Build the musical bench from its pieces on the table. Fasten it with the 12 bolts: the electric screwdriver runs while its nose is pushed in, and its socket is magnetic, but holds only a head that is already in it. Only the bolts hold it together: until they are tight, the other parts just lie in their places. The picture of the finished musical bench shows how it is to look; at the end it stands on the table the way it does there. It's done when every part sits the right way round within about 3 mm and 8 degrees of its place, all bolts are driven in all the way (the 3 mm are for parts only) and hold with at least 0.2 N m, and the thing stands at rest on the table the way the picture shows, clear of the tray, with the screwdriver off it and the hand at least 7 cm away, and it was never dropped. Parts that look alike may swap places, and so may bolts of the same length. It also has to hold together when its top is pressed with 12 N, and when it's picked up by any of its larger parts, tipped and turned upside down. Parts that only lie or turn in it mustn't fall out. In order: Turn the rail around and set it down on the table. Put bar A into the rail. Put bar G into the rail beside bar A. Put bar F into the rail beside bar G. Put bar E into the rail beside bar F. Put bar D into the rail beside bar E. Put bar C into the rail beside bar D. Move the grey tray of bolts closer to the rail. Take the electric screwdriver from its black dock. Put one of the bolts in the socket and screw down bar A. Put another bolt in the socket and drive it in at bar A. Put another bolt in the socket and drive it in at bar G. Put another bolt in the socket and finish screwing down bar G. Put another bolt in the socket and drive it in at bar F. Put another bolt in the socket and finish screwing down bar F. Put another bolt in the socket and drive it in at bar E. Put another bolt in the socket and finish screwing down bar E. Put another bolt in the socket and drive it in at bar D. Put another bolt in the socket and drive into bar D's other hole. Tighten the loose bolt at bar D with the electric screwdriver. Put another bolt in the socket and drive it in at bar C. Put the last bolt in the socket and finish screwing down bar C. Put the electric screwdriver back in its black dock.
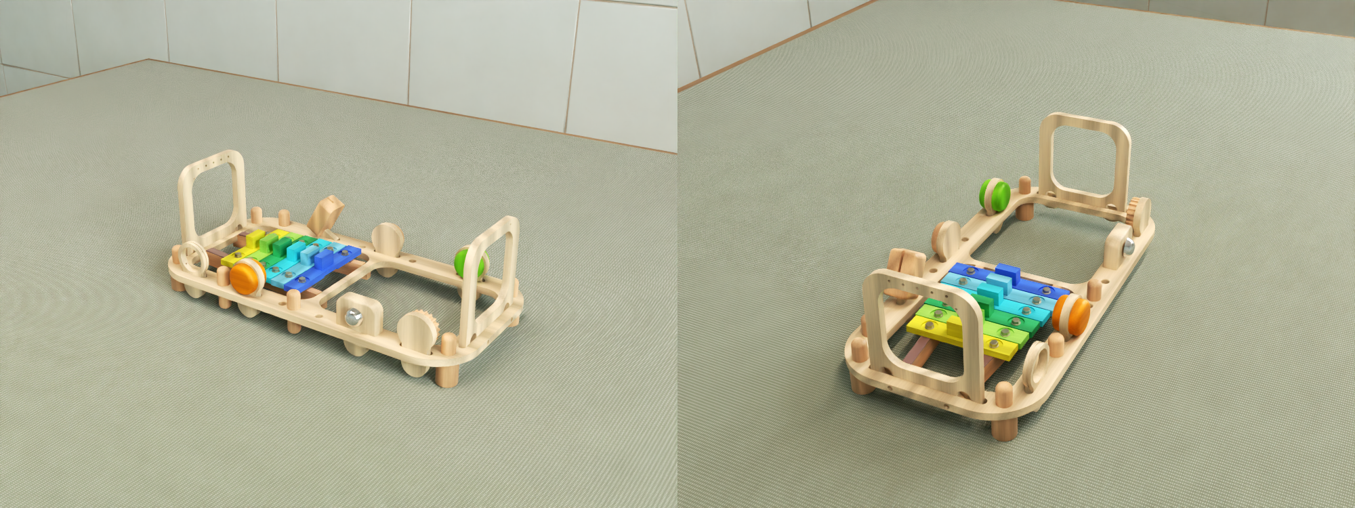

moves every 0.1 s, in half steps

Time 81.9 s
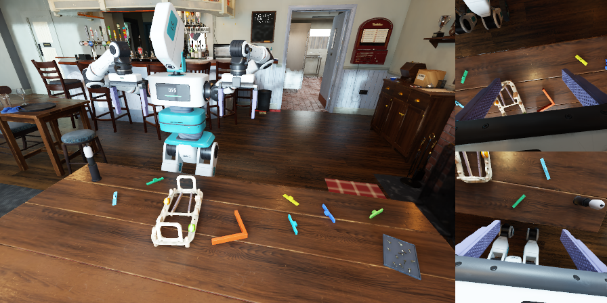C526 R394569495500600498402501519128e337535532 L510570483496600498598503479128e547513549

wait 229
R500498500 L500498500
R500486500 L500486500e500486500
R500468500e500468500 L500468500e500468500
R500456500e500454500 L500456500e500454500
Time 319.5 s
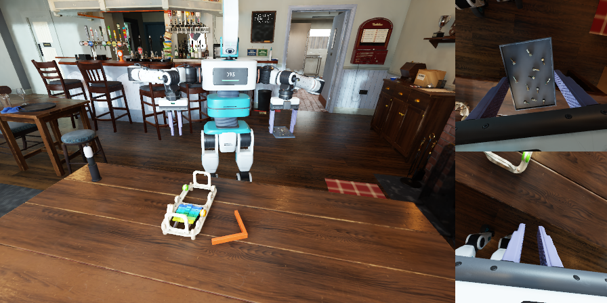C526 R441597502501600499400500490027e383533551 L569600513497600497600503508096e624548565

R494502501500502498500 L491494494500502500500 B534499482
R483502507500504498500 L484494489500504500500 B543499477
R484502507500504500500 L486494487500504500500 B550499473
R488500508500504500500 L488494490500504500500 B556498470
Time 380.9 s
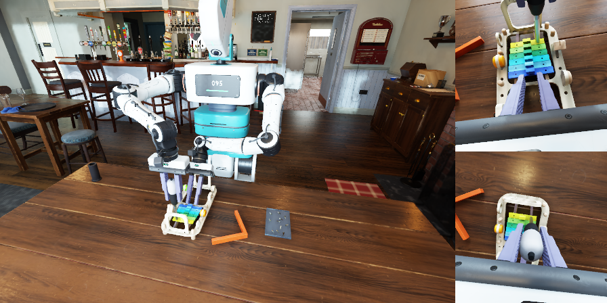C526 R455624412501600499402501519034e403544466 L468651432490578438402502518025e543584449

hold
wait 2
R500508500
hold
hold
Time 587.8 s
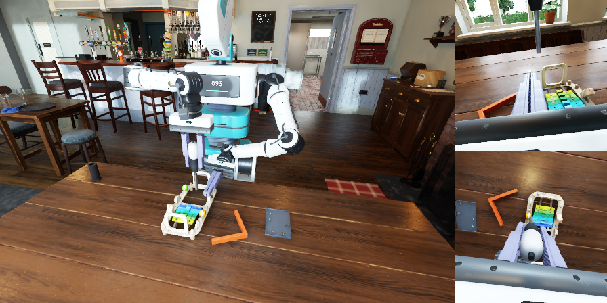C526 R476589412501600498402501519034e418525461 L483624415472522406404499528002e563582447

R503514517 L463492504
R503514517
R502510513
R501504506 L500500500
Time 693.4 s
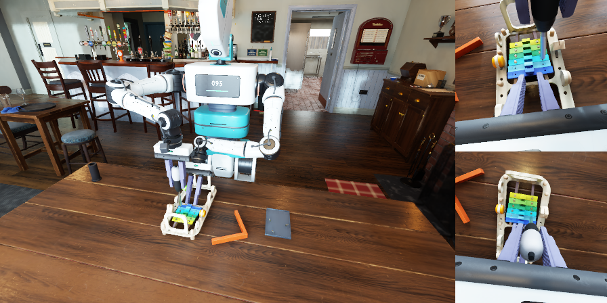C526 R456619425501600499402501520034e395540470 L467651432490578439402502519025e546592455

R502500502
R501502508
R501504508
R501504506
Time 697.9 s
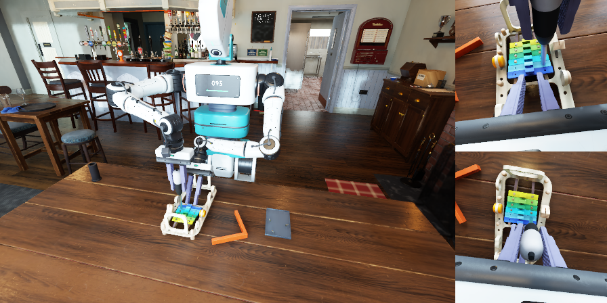C526 R456624427501600499402501519034e395542470 L467651432490578439402502519025e546592456

hold
hold
hold
hold
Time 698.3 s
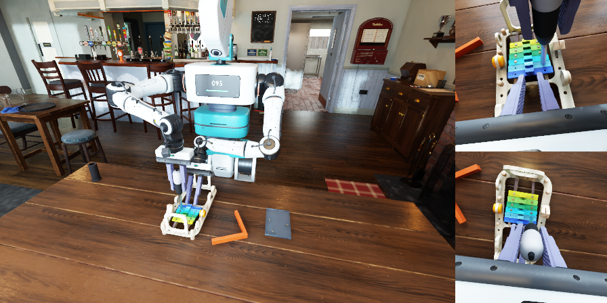C526 R456624427501600499402501519034e395542470 L467651432490578439402502519025e546592456

hold
hold
hold
hold
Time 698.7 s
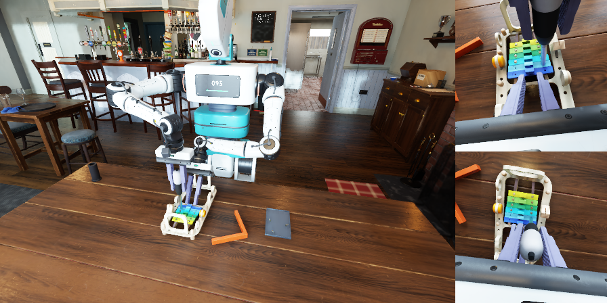C526 R456624427501600499402501519034e395543470 L467651432490578439402502519025e546592456

hold
hold
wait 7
R500502500
R500498500
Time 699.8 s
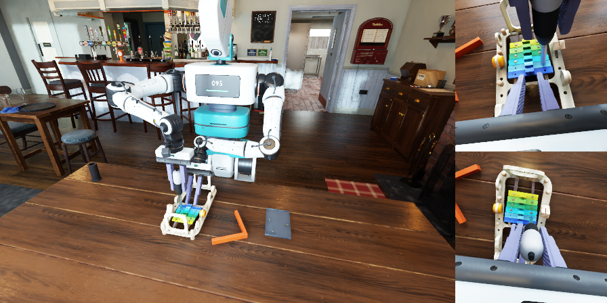C526 R456624427501600499402501519034e395542470 L467651432490578439402502519025e546592456

R500494500
R498490500
R499480496
R498474489
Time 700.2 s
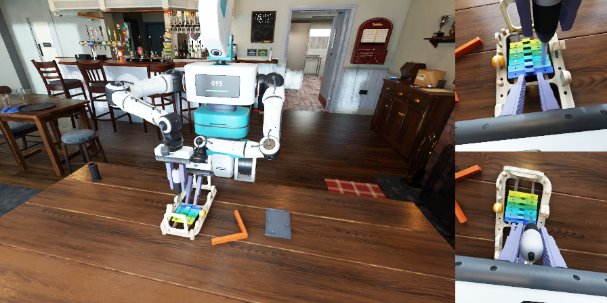C526 R456622426501600499402501520034e395542470 L467650432490578439402502519025e546592455

R499484492
hold
R500498500
hold
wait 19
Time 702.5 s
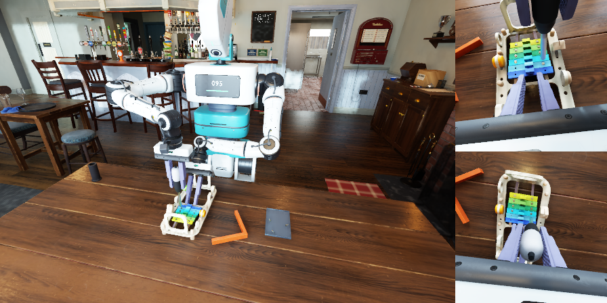C526 R456620425501600499402501520034e395541470 L467651432490578439402502519025e546592455

hold
hold
hold
hold
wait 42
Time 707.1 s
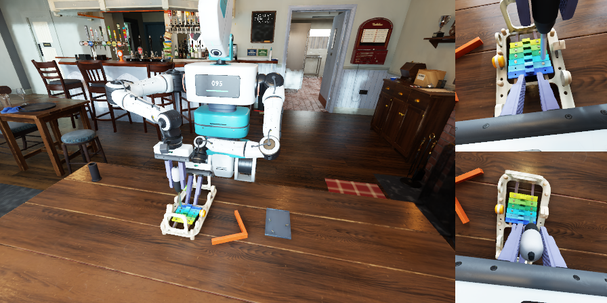C526 R456620425501600499402501520034e395541470 L467651432490578439402502519025e546592455

hold
hold
hold
hold
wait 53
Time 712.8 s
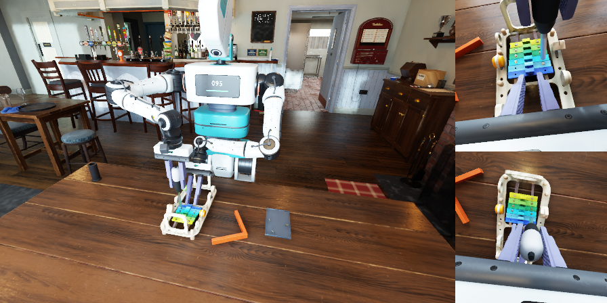C526 R456620425501600499402501520034e395541470 L467651432490578439402502519025e546592455

hold
hold
hold
hold
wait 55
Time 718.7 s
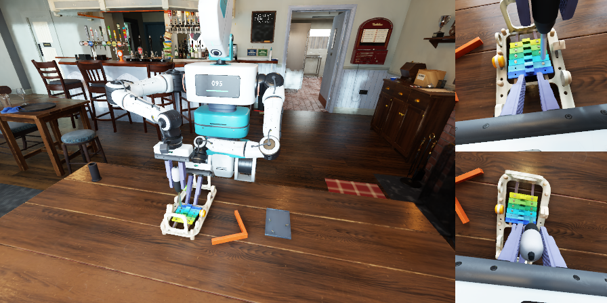C526 R456620425501600499402501520034e395541470 L467651432490578439402502519025e546592455

hold
hold
hold
hold
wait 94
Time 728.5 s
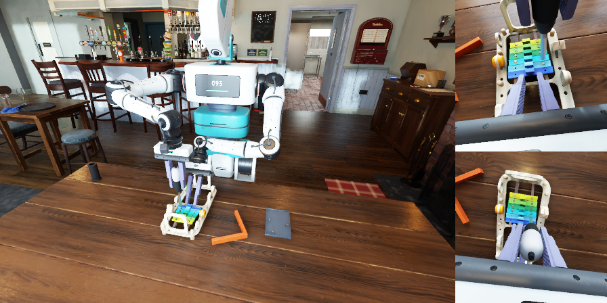C526 R456620425501600499402501520034e395541470 L467651432490578439402502519025e546592455

hold
hold
hold
hold
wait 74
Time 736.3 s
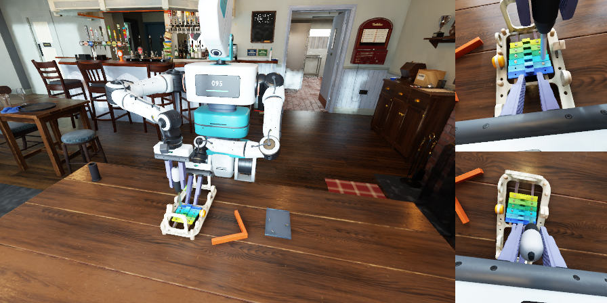C526 R456620425501600499402501520034e395541470 L467651432490578439402502519025e546592455

hold
hold
hold
hold
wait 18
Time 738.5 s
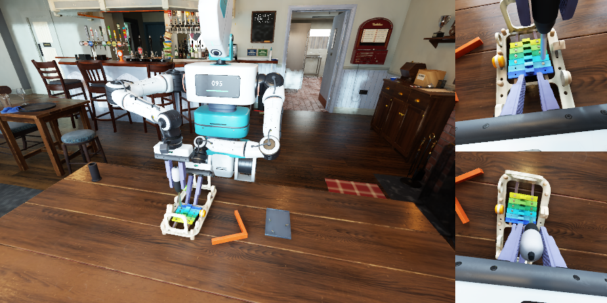C526 R456620425501600499402501520034e395541470 L467651432490578439402502519025e546592455

hold
hold
hold
hold
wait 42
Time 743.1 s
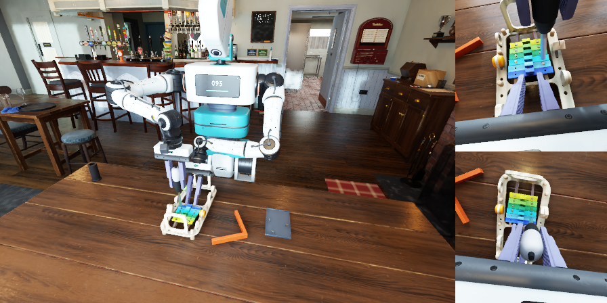C526 R456620425501600499402501520034e395541470 L467651432490578439402502519025e546592455

R500486500 L500492502
R500466498 L501480504
R503448496 L504470503
R504440499e502466500 L508466501
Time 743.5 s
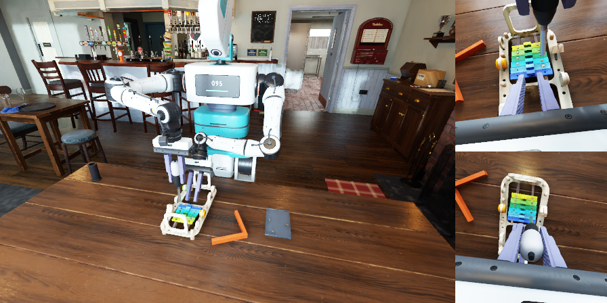C526 R456612425501600499402501520034e395538470 L467646433490578439402502519025e546591455

R509438493 L521456496
R517442487 L537442486500500500503
R526448478 L555448477
R533456473 L575470468500500500496
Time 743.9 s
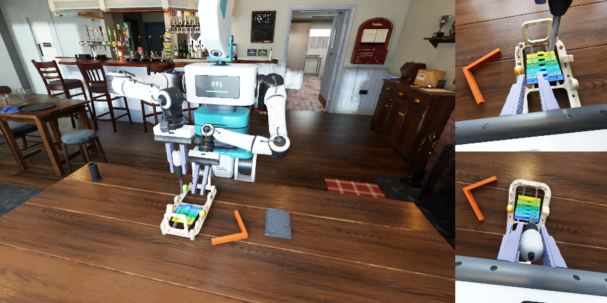C526 R460600421501600499402501519034e399532468 L477635429489578439402502519025e554588450

R540458468 L587488464
R542460467 L590496461500498500494
R540462468 L590500459
R542464471 L588498461
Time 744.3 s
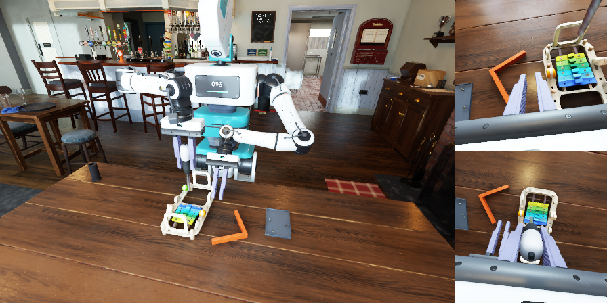C526 R469591414501600499402501520034e410528463 L497634420489578439402501519019e576582450

R539468474e547480488 L590496461
R532472477 L592498459498500498496
R519482483 L590500461501494504500
R507494493498498500500 L583502466506484513500
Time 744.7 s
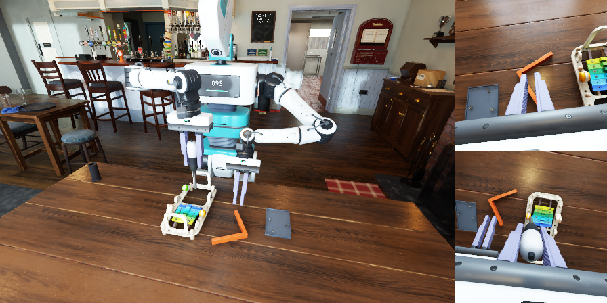C526 R475587410501600499402501519034e419525461 L517634411489579439401499515015e597573456

L567504475514464525500
L545504488522442538500
L532502491525430545500
R500498500 L528502493525428545503
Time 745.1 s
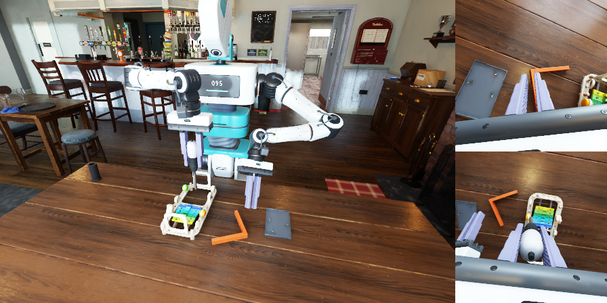C526 R475587410501600498402501519034e419525461 L527635409490585448410471469015e605570462

L525502494523426543500
R500498500 L523504496523424541500
L521504496524424539496
L519502495522422536495
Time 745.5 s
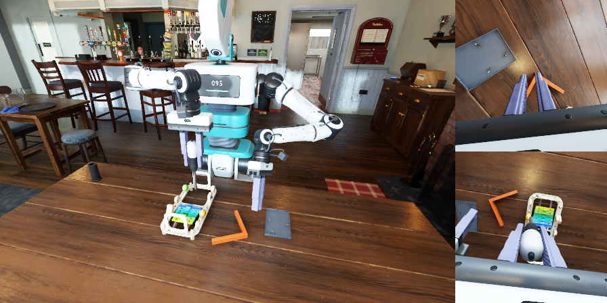C526 R475586410501600498402501519034e419525461 L530636409490591459455459421018e606572465

L519502497522420534500
L519504497521420532505e494508499
L519506497521418528500
L519506497522418526500
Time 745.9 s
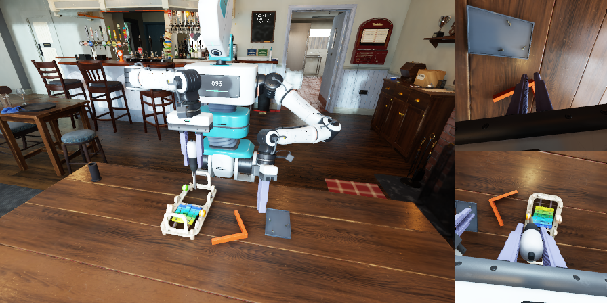C526 R475587410501600498402501519034e419525461 L532636409490595469521472406013e605575465

L521508498520416526500
L519510495518416523500
L519512497519416520500
L516512499520414516503
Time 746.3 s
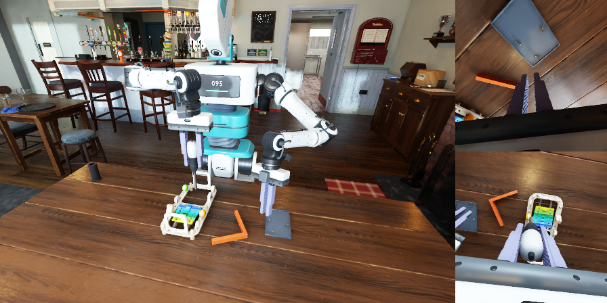C526 R475586410501600498402501519034e419525461 L536638407491597478578493437016e602579465

L514516498518414513500
L512520500516414511496
L514520500517412509500
L514522500517412507500
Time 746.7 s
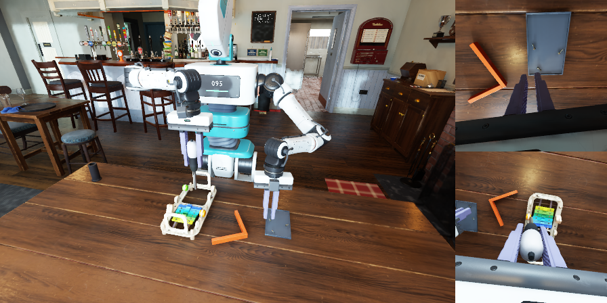C526 R475586410501600498402501519034e419525461 L539642405495599487600505500013e597584465

L512526500515414505506
L512530500514414502500
L512532500510432500500
L513534498506462499500
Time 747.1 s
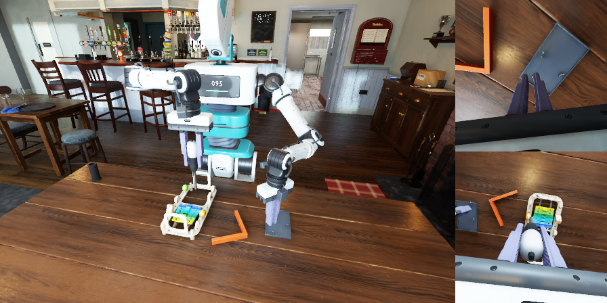C526 R475587410501600498402501519034e419525461 L542649404499600496584504554012e591589465

L509524497502484500500
L504510499500496500503
hold
L500500500500502500496
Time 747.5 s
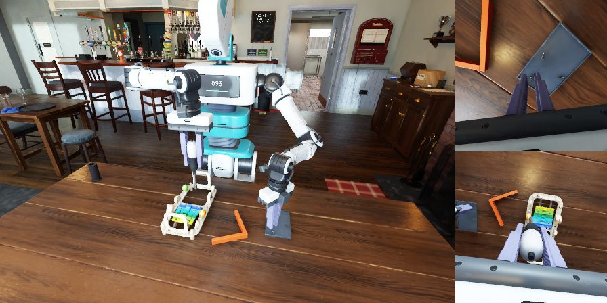C526 R475587410501600499402501519034e419525461 L543652404499600496582503557015e590590465

hold
hold
L500498500498500500506
hold
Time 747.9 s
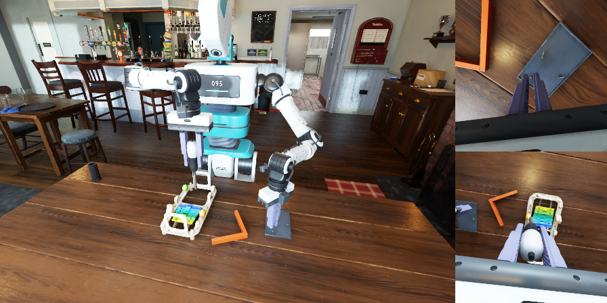C526 R475587410501600499402501519034e419525461 L543652404499600496582504557011e590590465

L500500500
hold
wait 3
L500504500
L500518500
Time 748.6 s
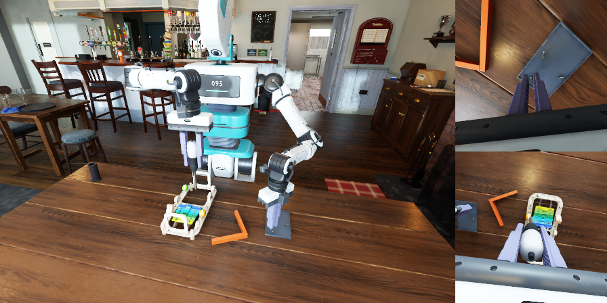C526 R475587410501600498402501519034e419525461 L543652403499600495582504557011e590590466

L500528500500502500500e500500502
L500526500
L500516500
L500510502
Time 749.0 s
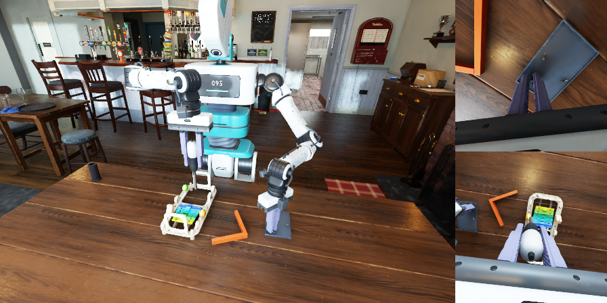C526 R475587410501600498402501519034e419525461 L543657404499600496583504556011e590591466

L500506500
L502504500
L500504500
hold
hold
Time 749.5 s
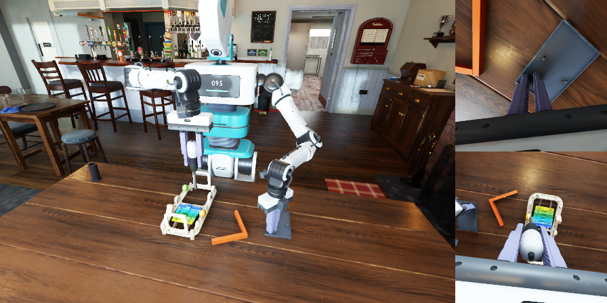C526 R475587410501600498402501519034e419525461 L543658404499600496583503556011e590591466

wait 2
L500500500500500500497
L500500500500500500508
hold
L500500500500500500497
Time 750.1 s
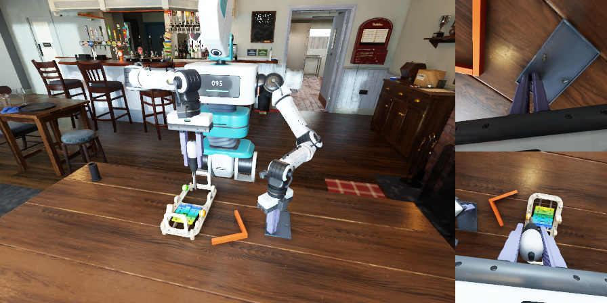C526 R475587410501600499402501519034e419525461 L543658403499600496583504556009e590591466

hold
L500500500500500500497
hold
hold
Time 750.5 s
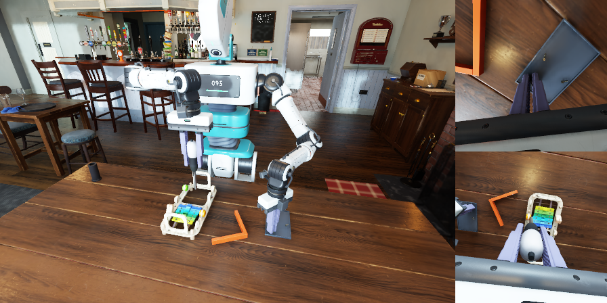C526 R475587410501600498402501519034e419525461 L543658403499600496583503556007e590591466

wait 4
L500496500
L500484500
L500474498500494500500
L498482498500474500500
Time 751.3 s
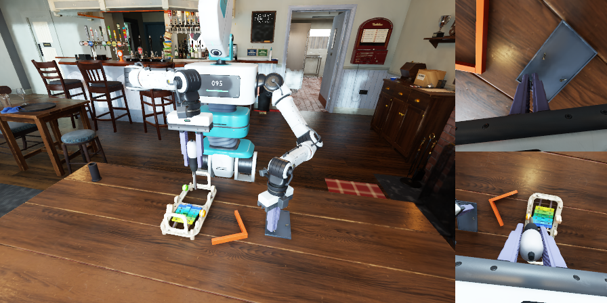C526 R475587410501600499402501519034e419525461 L543655403499600496581503558007e590591466

L498494498500452500500
L498500500500440500500
L498500498500438500500
L500502500500442500500
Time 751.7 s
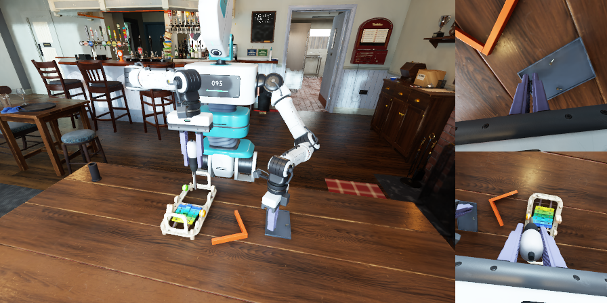C526 R475587410501600499402501519034e419525461 L544654402501600496550503586007e587593467

L498504500500448500500
L500506498500468500500
L500512500500488500500
L502512500
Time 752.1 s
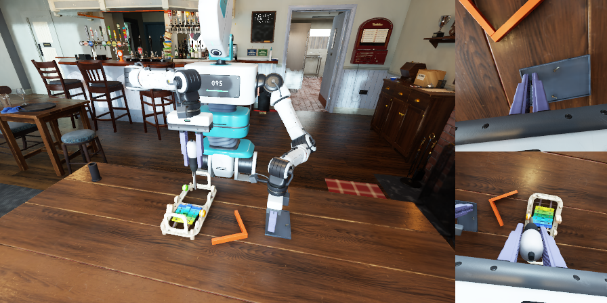C526 R475587410501600499402501519034e419525461 L545656402501600496526503596007e585596468

L502510500
L500506500
L500504500
L500502500
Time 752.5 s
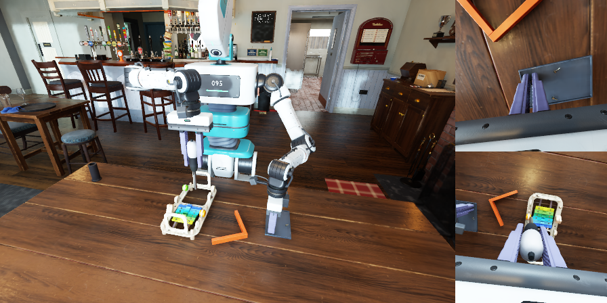C526 R475587410501600499402501519034e419525461 L545658402502600496526503596007e585596468

hold
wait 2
L500500500500498500506
hold
L500500500500500500500
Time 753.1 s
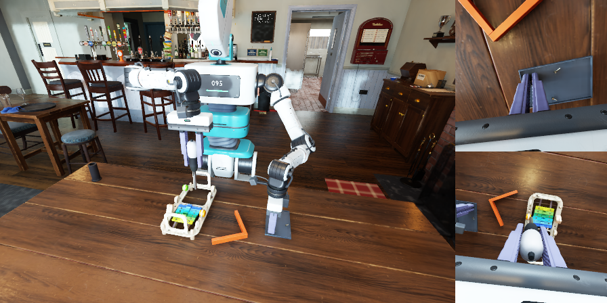C526 R475587410501600499402501519034e419525461 L545658402502600496526503597008e585596468

hold
hold
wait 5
L502494500500500500503
L506484499
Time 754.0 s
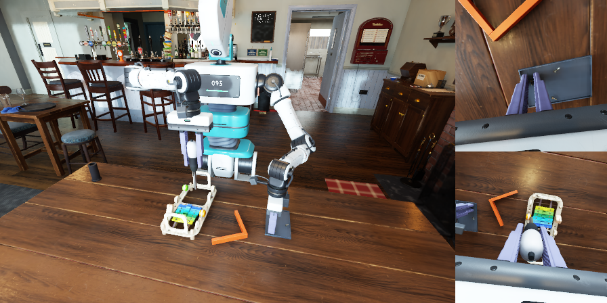C526 R475587410501600499402501519034e419525461 L545657402502600496526503597013e585596468

L513482496500500500496
L523490494
L523496496
L511500498
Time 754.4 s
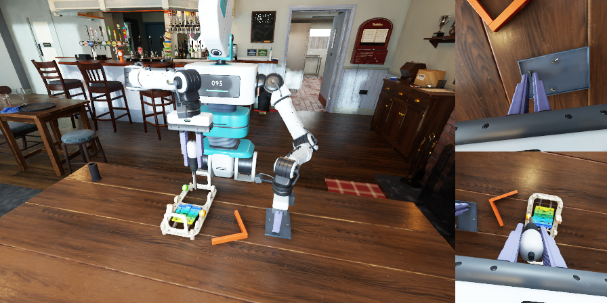C526 R475587410501600499402501519034e419525461 L549655401502600496526503597007e587595468

hold
L500500500
hold
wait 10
L500504500500502500500
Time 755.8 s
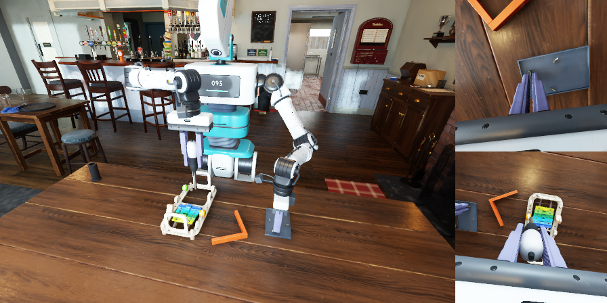C526 R475587410501600499402501519034e419525461 L549655401502600496526503596007e587594468

L502510498500506500500
L502514498
L502512500
L500508502
